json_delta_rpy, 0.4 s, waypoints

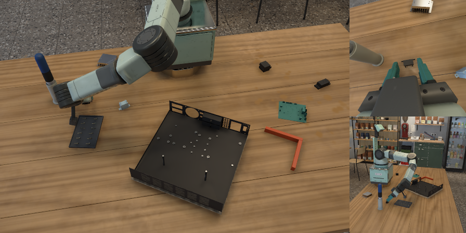R 188 -411 48, -67 1 -74, 0 100 0, 50. Camera 1050 -164 892, -64 8 -76, 15 99 -2

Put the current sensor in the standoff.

{"arm": {"position": {"x": -2.4, "y": 0.6, "z": -23.5}, "grip": 0.47}}
